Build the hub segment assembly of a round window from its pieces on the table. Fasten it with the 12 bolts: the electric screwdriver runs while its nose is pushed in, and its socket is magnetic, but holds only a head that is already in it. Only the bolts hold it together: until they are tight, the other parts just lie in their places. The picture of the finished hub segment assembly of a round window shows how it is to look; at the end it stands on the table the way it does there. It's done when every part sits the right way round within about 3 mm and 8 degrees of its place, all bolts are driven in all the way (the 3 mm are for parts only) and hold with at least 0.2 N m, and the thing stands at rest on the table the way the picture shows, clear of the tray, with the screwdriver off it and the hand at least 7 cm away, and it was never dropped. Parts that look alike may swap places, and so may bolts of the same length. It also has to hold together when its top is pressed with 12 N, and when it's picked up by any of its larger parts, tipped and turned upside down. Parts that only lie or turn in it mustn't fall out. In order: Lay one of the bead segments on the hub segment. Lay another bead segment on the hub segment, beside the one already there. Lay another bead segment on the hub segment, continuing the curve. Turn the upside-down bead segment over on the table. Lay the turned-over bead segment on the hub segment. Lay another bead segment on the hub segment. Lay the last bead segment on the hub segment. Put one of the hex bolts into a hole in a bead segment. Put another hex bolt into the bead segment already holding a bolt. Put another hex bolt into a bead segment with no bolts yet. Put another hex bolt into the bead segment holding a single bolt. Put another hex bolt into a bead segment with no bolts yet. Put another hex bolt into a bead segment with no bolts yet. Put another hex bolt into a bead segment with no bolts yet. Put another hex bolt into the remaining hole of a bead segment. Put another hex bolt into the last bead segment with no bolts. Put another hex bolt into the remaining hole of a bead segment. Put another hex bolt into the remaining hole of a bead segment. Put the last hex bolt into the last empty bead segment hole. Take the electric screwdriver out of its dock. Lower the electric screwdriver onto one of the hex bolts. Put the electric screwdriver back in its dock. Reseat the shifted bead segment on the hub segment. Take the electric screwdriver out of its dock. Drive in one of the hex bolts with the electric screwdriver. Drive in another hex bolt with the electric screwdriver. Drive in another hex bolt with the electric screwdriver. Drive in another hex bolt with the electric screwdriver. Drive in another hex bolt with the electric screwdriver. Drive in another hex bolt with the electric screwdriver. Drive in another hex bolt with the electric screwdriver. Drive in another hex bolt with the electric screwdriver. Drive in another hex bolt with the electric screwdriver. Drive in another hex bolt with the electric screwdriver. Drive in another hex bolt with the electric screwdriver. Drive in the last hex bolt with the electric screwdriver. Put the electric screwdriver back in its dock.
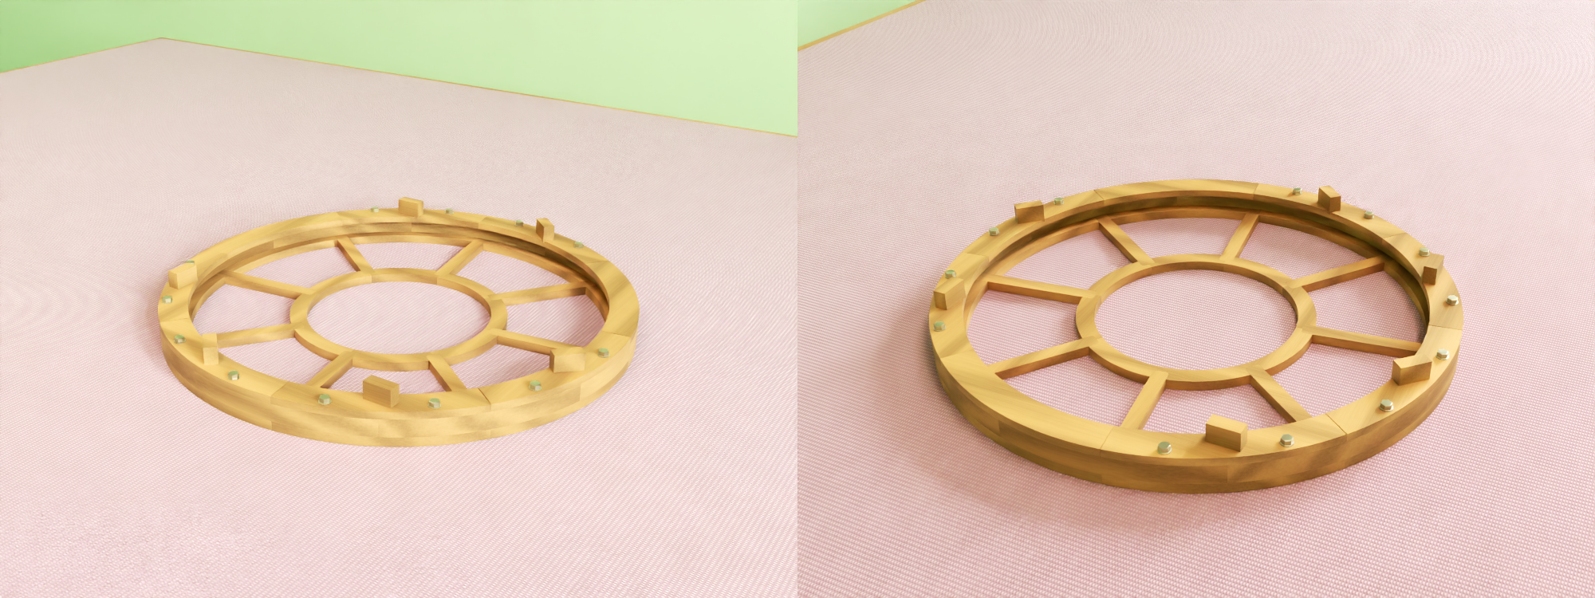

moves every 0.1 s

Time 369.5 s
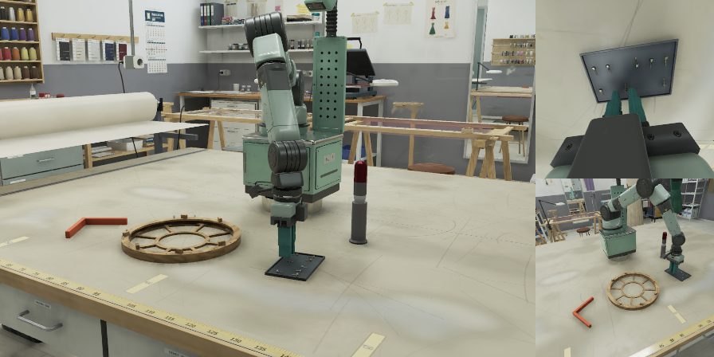C512 R511611547500600500466500406017e499484590

R500502500500501500500
R500504499
R500505499500501500505
R499505499
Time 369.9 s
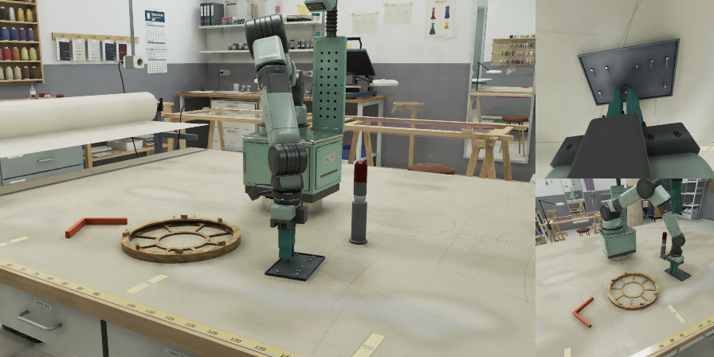C512 R511612546500600500464500407011e499485589

R499504499
R500504499
R500504499
R500503500
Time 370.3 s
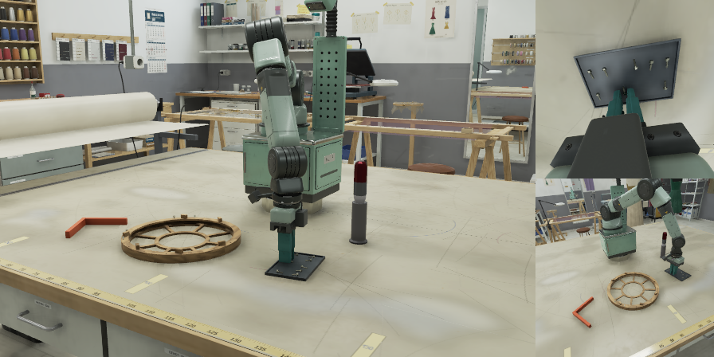C512 R510614546500600500464500407011e499486589

R500502500
R500502500
hold
R499501500
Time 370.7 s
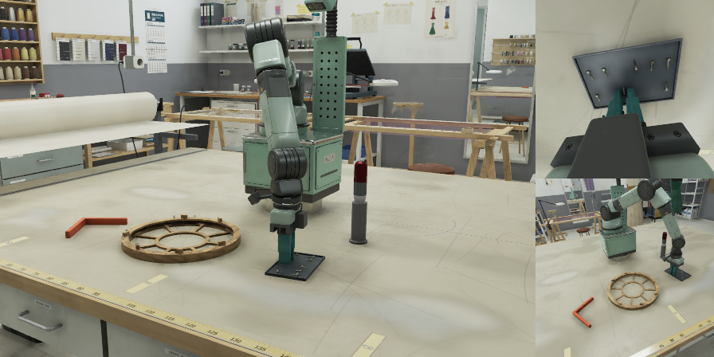C512 R510615546500600500464500407011e499487588

R500500500500501500489
R500500500
hold
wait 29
R500499500
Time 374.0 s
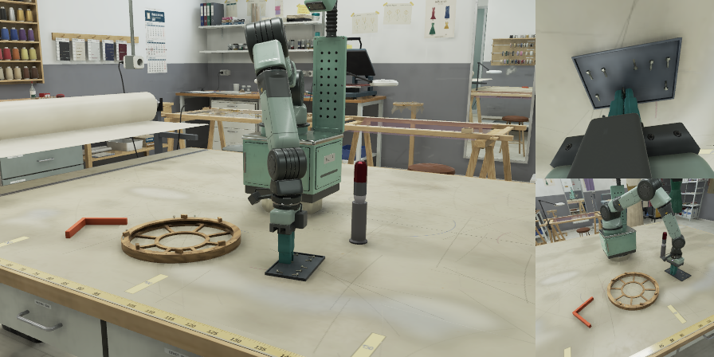C512 R510615546500600500464500407006e499487588

R498491500501499500500
R496481499501498501500
R486472500502495506500
R475469501503492511500
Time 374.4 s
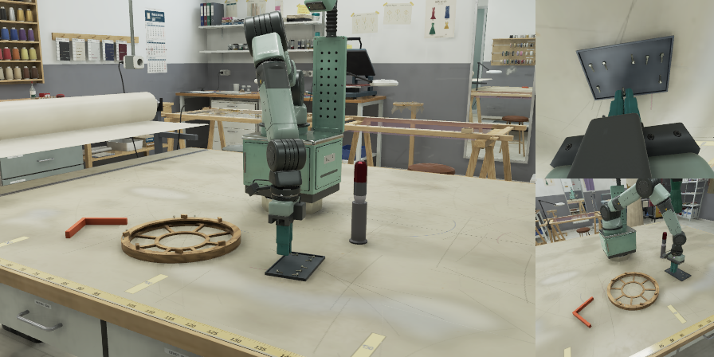C512 R508608546496600501467500406006e499482590

R469473500504490513500
R466480500504489515500
R464486500504489516500
R465489501503489516500
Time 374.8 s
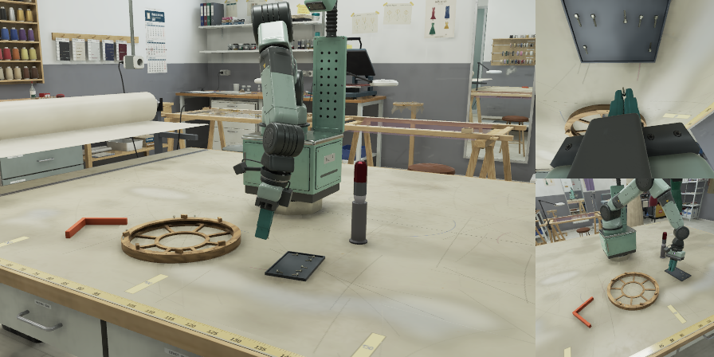C512 R494599546476597505482500402006e504477593

R464490501502489516500
R464491501501488516500
R464494501501488516500
R465496502500488515500
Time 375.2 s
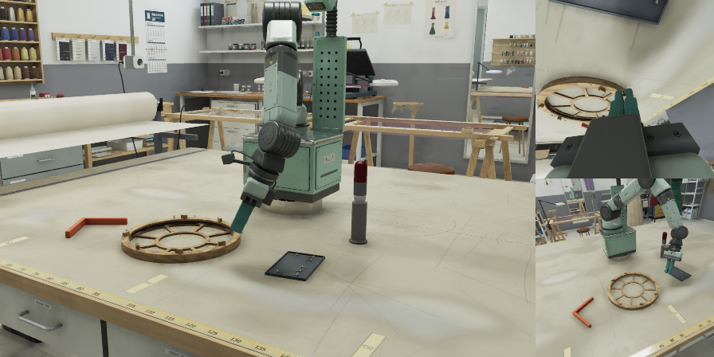C512 R479595547454589501498500400006e510476593

R465497502499489515500
R465497502499489516500
R466498502498488516500
R466499503497488516500
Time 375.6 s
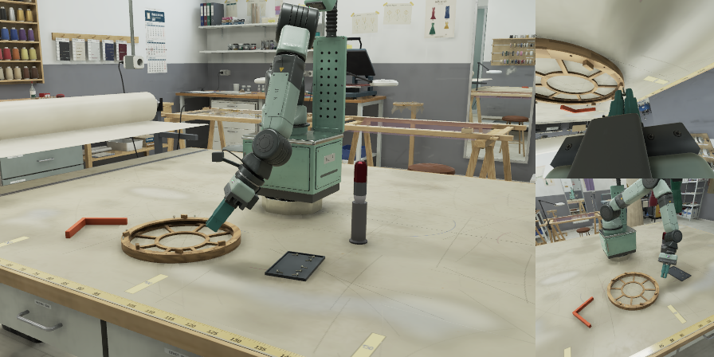C512 R464594547437577491515500401006e520479591

R467500503496488516500
R468501502496489516500
R472500502496490513500e541542496
R474500503496491512500
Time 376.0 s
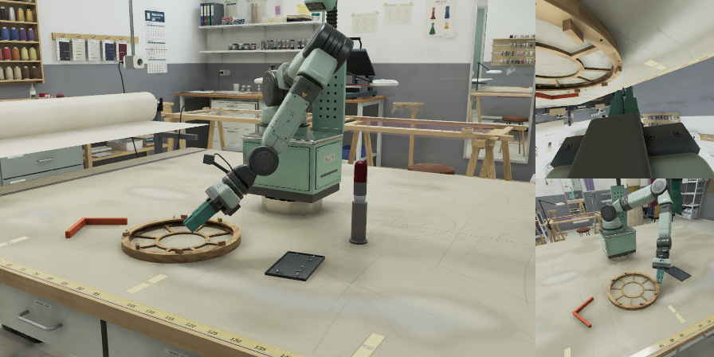C512 R451594548425561476531500405006e538494589

R476501503496492511500
R473503501495491511500
R469504500494489513500
R468506501493488514500
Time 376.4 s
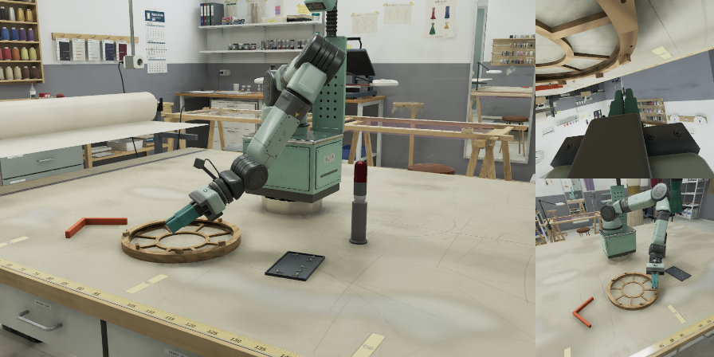C512 R440595549420546462543500410006e530500585

R468509502493488513500
R470512503493489512500
R475515503493490510500e484547494
R482517504495493507500
